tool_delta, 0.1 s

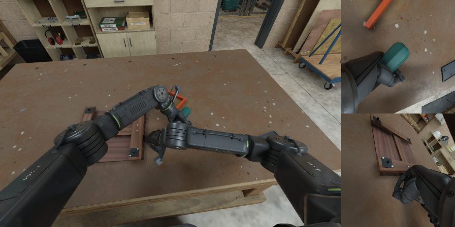R -61 556 291, 1 100 -1, -76 2 65, 0, tips 15 34 91, 16 44 91, 6 37 54, -9 35 49, -18 35 44. L 84 530 386, 77 32 -55, 6 -90 -44, 0, tips 13 -38 97, 18 -20 92, 6 -34 63, -8 -32 62, -19 -31 61. Base. Camera 599, 0 76 65, 100 0 0

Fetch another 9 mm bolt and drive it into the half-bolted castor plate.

R495500499500494499501t502512493i502489493m500500498r500501498l500500498 L500501500501500500500t509485493i503517482m500499496r500498493l501498489 B500500500
